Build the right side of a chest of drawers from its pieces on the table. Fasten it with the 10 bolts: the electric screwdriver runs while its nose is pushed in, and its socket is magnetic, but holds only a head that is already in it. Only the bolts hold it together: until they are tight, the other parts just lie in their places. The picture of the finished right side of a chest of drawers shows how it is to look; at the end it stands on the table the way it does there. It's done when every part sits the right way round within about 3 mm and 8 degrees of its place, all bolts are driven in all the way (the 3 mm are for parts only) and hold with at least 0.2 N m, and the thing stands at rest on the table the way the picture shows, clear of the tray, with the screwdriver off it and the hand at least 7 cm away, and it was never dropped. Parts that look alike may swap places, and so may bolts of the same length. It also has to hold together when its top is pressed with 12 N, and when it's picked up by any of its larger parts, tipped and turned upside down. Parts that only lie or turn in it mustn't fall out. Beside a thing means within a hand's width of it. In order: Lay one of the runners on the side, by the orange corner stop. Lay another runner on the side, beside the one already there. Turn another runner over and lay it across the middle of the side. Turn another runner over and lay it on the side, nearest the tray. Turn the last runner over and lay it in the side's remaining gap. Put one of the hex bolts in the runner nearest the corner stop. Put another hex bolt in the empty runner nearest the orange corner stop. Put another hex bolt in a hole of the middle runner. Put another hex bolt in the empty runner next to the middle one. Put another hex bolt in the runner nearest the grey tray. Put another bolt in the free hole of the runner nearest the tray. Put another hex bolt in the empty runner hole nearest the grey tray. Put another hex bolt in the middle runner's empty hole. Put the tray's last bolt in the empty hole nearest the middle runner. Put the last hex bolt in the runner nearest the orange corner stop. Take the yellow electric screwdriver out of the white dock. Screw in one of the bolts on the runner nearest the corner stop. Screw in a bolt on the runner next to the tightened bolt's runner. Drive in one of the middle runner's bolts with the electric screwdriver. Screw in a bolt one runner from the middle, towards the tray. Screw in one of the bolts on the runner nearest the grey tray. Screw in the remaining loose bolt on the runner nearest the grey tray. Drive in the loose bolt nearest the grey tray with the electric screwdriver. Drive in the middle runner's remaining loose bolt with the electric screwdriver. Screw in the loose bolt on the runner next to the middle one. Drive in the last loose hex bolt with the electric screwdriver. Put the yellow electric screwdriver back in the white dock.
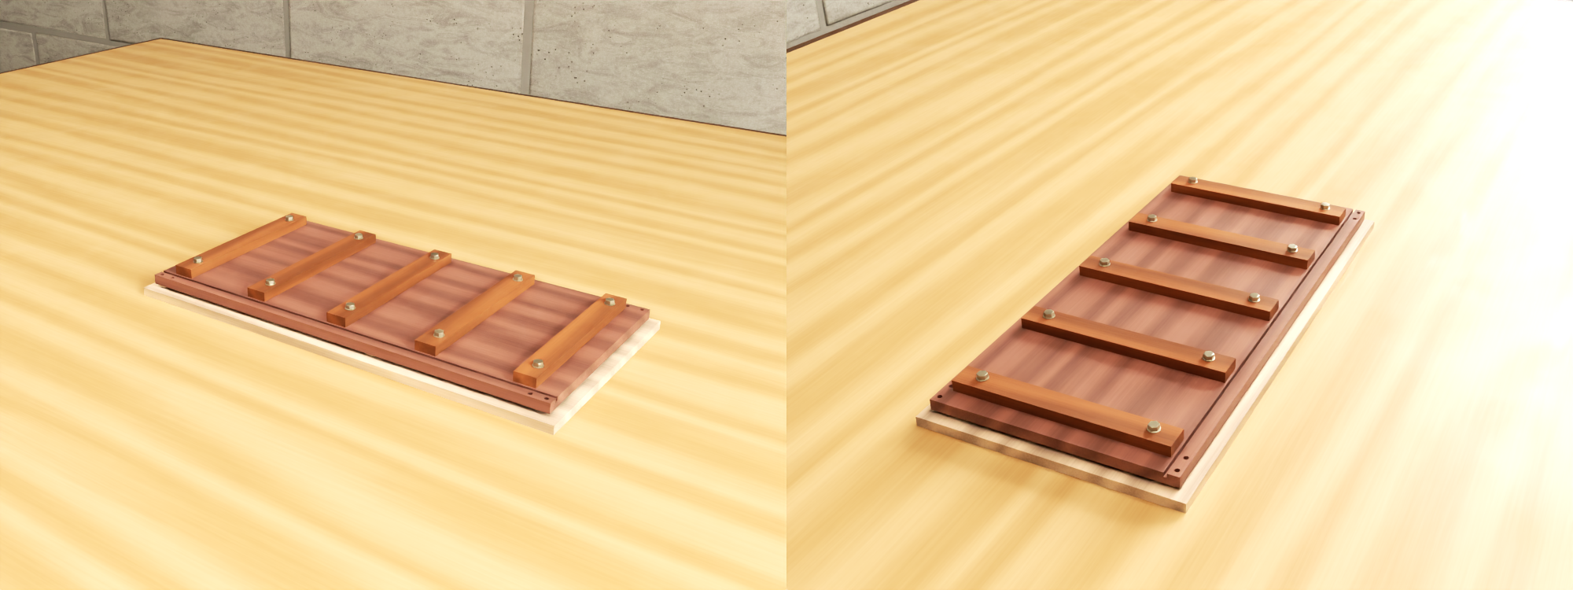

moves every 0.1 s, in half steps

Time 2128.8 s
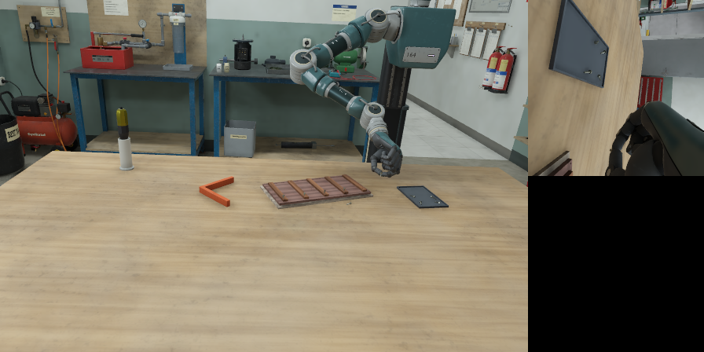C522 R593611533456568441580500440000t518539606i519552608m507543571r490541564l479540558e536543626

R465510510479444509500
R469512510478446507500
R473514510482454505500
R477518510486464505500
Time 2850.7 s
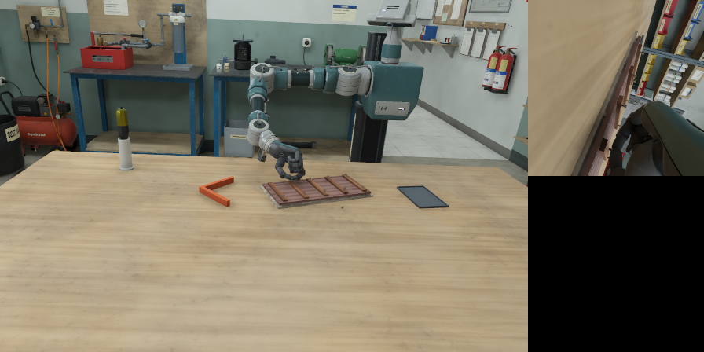C522 R526621543505547412600500505000t518540606i519553608m507543571r490540564l478539558e501560655

R500502502
hold
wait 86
R502500502
R504502500
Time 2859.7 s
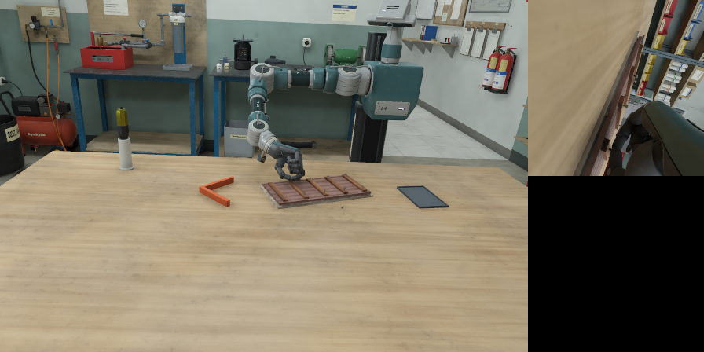C522 R526622543505547412600500505000t518540606i519553608m507543571r490540564l478539558e501560655

hold
hold
Ri500499499
hold
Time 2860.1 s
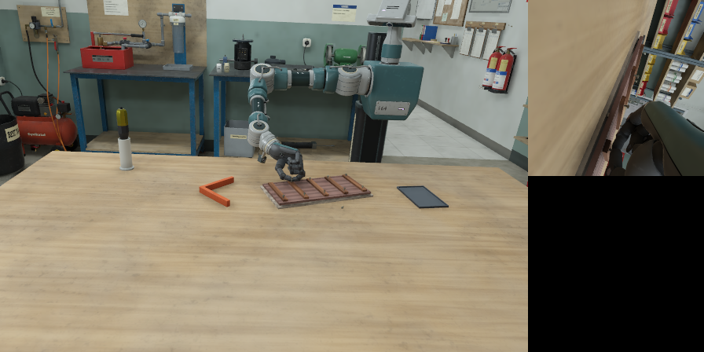C522 R526622543505547412600500505000t518540606i519553608m506544572r490540564l478539558e501561655

hold
hold
hold
hold
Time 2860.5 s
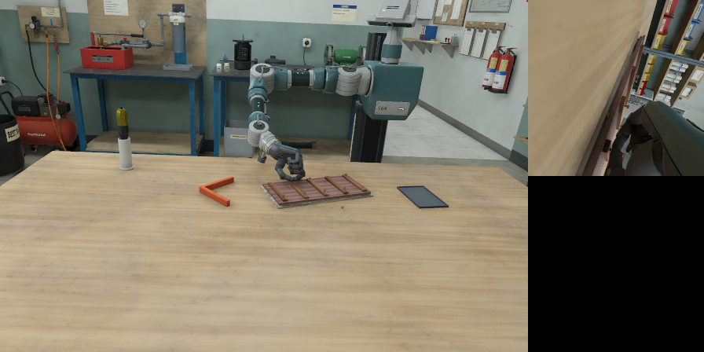C522 R526622543505547412600500505000t518540606i519553608m506544572r490540564l478539558e501561655

hold
hold
hold
hold
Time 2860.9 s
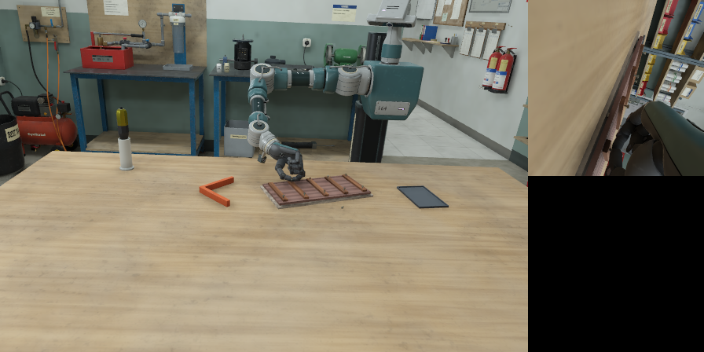C522 R526622543505547412600500505000t518540606i519553608m506544572r490540564l478539558e501561655

hold
hold
hold
hold
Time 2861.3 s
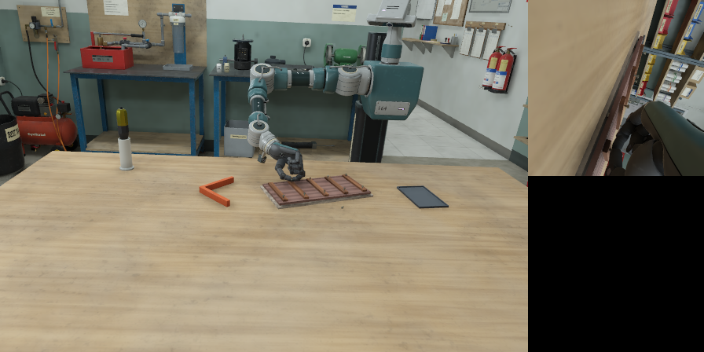C522 R526622543505547412600500505000t518540606i519553608m506544572r490540564l478539558e501561655

hold
hold
hold
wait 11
Ri500499500
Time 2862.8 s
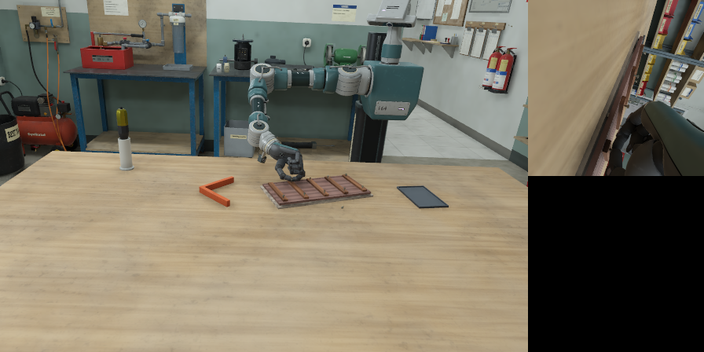C522 R526622543505547412600500505000t518540606i519553608m506544572r490540564l478539558e501561655

hold
hold
hold
hold
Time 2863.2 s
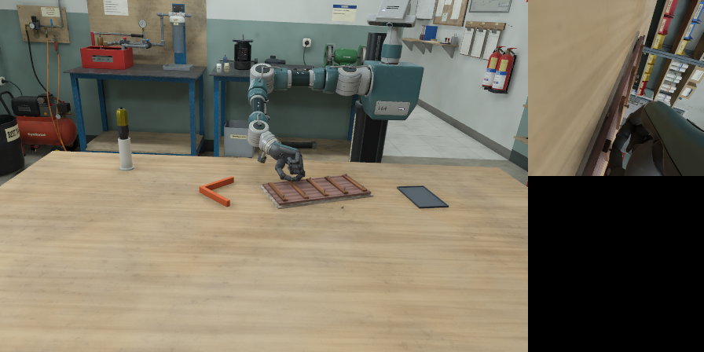C522 R526622543505547412600500505000t518540606i519552608m506544572r490540564l478539558e501561655

hold
hold
hold
hold
hold
hold
hold
hold
hold
hold
hold
hold
hold
hold
hold
hold
hold
hold
hold
hold
hold
hold
hold
hold
hold
hold
hold
hold
R500498504
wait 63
Rt500499500i500501500
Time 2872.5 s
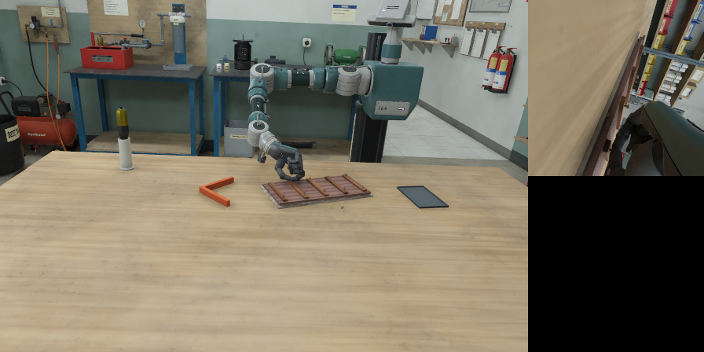C522 R526622543505547412600500505000t518540606i519552608m506544572r490540564l478539558e501560655

Rt500498500i500502500
Rt500497500i500503500
Rt500496500i499506500m500500501r500500501
Rm500500502l500500501
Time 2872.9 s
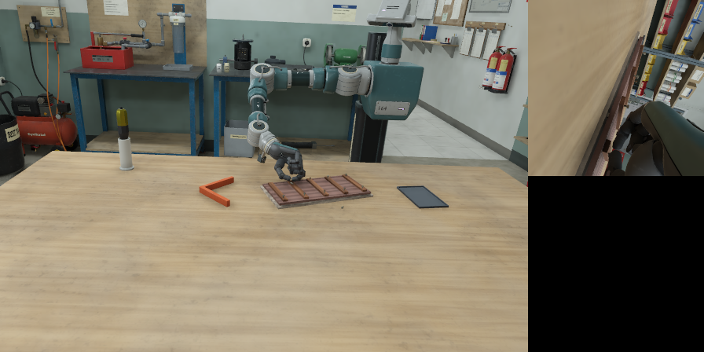C522 R526622543505547412600500505000t518537606i519556608m506544572r490540564l479539558e501560655

Rr500500502
hold
R502494502m500500501
R502492502
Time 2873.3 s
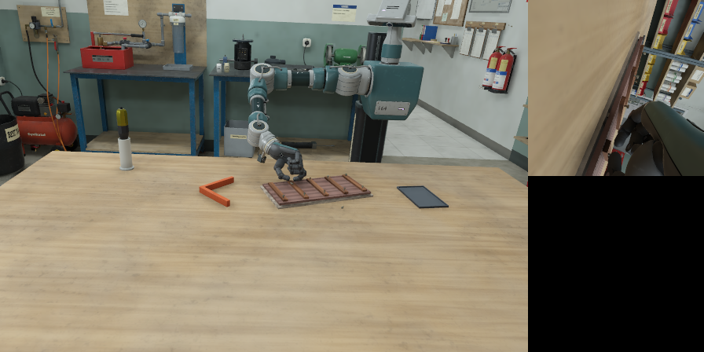C522 R526622543505547412600500505001t518535606i518559608m507544574r490540566l478539559e501560655

R502488502
R502486502
R500482502
R500484502
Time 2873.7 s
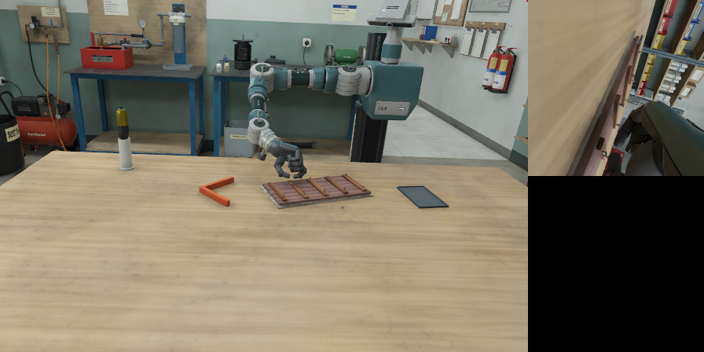C522 R526619543505547412600500505001t518535606i518559608m507543574r490540566l478539559e501560656

hold
R502496500
hold
hold
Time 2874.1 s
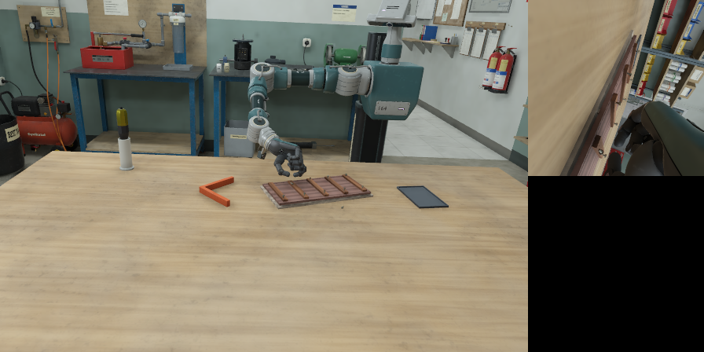C522 R526618543505547412600500505001t518535606i518559608m507543574r490540566l478539559e501560656

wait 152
R502490502
R502476502
R502456502
R502440504
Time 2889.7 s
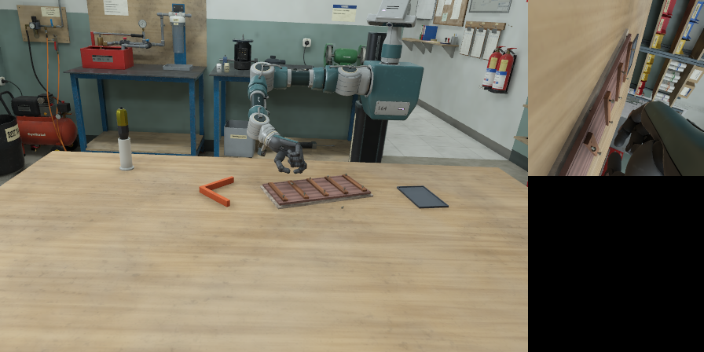C522 R526614543505547412600500505001t518535606i518559608m507543574r490540566l478539559e501559658

R502438504
R502448502
R500466500
hold
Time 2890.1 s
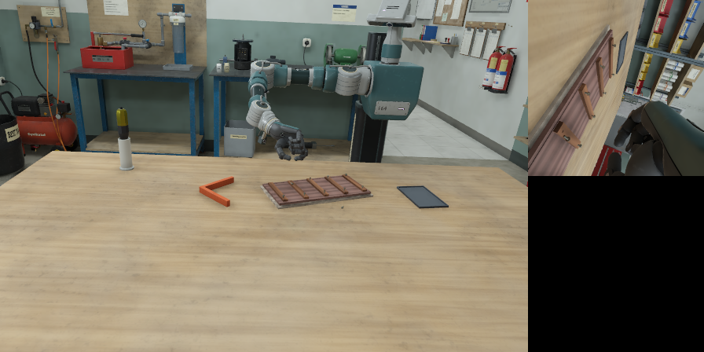C522 R526604543505547412600500505001t518535606i518559608m507543574r490540566l478539559e501557660

R502494502
hold
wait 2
B500498500
B500492500
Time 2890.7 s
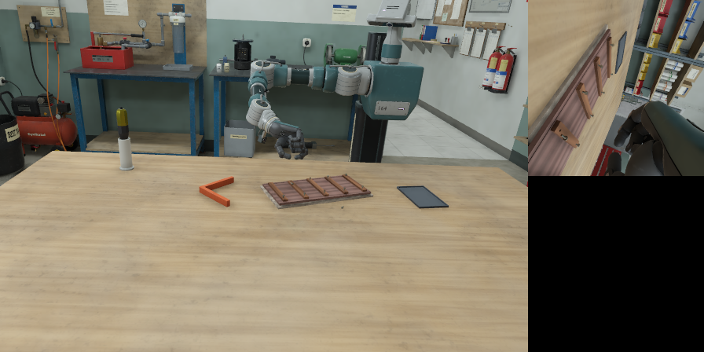C522 R526604543505547412600500505001t518535606i518559608m507543574r490540566l478539559e501557661

B500482500
B500471500
B500462499
B500456499
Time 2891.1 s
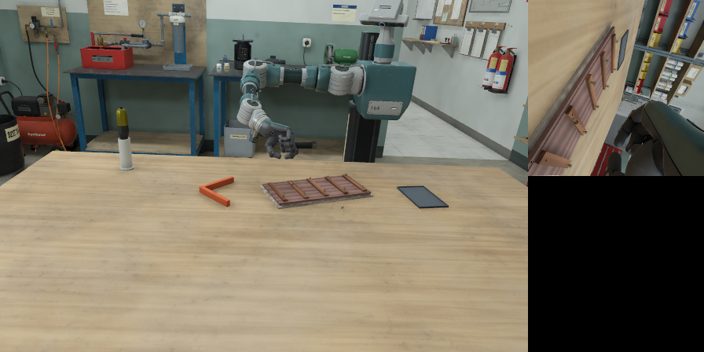C522 R515604543504547412600500505001t518535606i518559608m507543574r490540566l478539559e491557661

B500454499
R504498502 B500455500
B500458499
B500463499
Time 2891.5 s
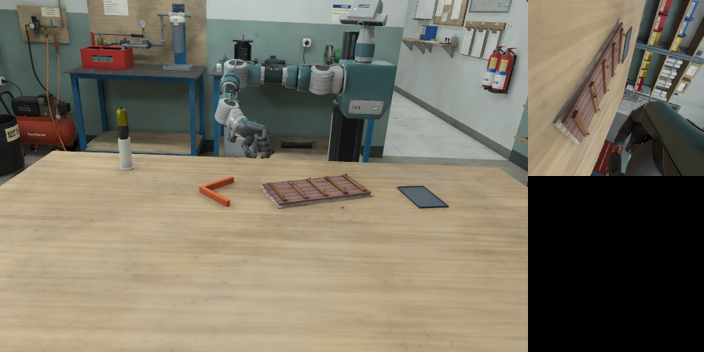C522 R497604543504547412600500505001t518535606i518559608m507543574r490540566l478539559e473557661

B500471499
B500481500
B500491500
hold
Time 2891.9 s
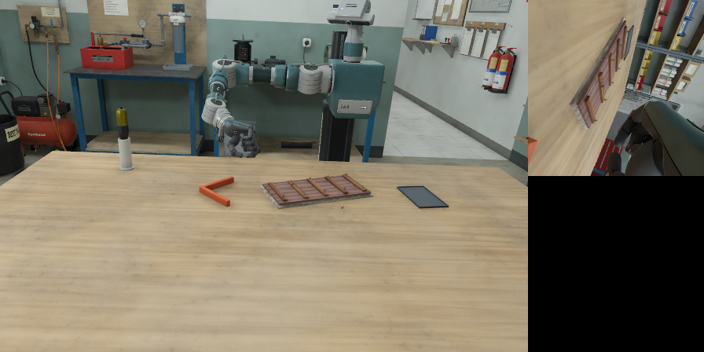C522 R488604543504547412600500505001t518535606i518559608m507543574r490540566l478539559e464557661

hold
hold
hold
hold
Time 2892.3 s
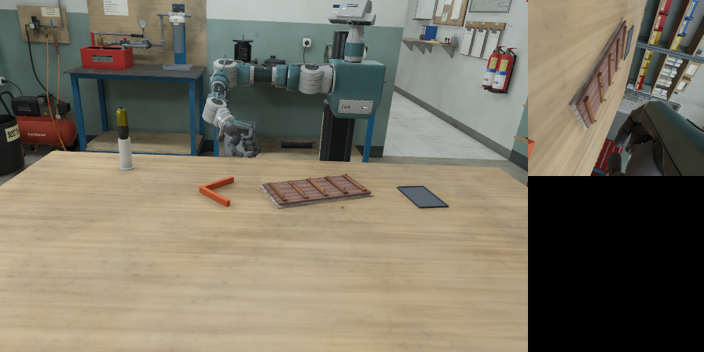C522 R488604544504547412600500505001t518535606i518559608m507543574r490540566l478539559e464557661

hold
hold
hold
hold
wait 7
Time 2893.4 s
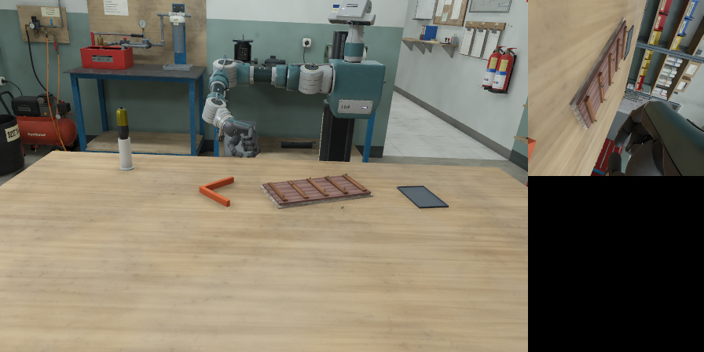C522 R488604544504547412600500505001t518535606i518559608m507543574r490540566l478539559e464557661

R508496499506498500500
R520490497516496501500
R538488493532492502500
R555494488546490503500
